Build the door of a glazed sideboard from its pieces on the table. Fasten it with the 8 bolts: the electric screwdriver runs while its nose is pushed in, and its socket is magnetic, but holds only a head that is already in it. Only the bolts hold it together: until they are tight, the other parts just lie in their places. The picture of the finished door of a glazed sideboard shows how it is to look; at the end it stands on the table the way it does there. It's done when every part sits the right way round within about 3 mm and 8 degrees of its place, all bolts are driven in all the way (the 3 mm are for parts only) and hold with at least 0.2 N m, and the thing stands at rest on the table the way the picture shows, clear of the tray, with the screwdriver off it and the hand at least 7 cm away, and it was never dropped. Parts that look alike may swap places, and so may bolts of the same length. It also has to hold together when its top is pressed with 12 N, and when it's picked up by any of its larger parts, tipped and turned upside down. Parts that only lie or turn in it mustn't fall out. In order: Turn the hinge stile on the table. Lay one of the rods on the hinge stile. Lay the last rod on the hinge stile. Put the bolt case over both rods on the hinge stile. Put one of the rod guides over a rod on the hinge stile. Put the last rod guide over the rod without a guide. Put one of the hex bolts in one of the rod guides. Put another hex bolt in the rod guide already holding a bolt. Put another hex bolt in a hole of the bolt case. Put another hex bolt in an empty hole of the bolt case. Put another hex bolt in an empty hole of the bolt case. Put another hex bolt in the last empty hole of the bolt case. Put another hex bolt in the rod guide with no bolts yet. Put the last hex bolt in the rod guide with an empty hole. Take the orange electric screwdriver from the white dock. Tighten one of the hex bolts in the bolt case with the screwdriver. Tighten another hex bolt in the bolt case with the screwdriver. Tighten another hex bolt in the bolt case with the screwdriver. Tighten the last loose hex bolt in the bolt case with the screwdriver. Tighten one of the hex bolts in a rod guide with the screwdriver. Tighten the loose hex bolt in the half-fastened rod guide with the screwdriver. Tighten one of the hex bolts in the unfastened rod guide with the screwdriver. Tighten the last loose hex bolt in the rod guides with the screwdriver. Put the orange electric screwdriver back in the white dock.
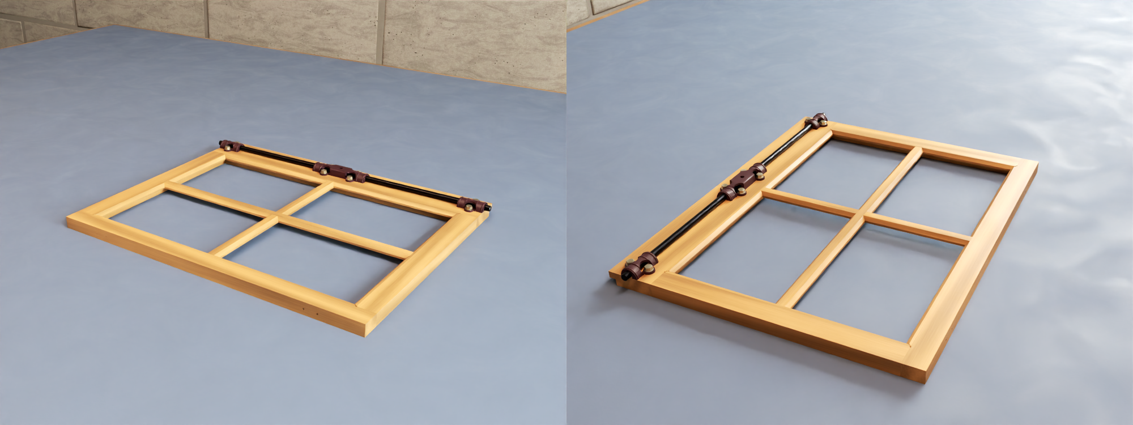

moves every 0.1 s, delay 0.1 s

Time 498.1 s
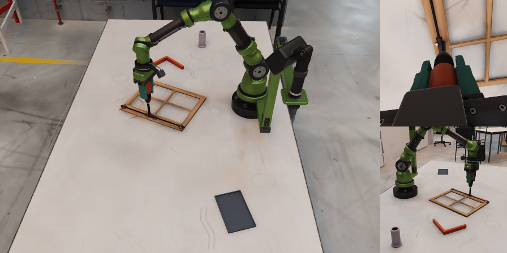C544 R451732538500600499546501589038e521641547

hold
hold
hold
hold
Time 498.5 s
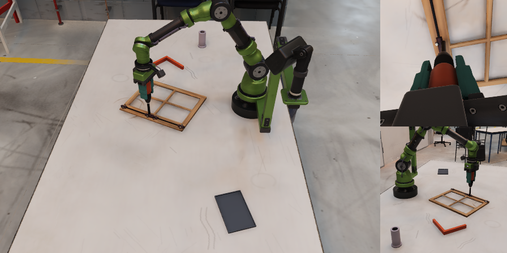C544 R451732538500600499546501589038e521641547

hold
hold
hold
hold
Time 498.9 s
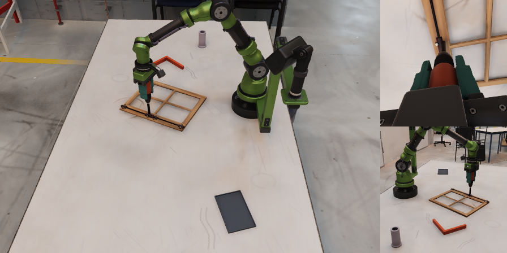C544 R451732538500600499546501589038e521641547

hold
hold
hold
hold
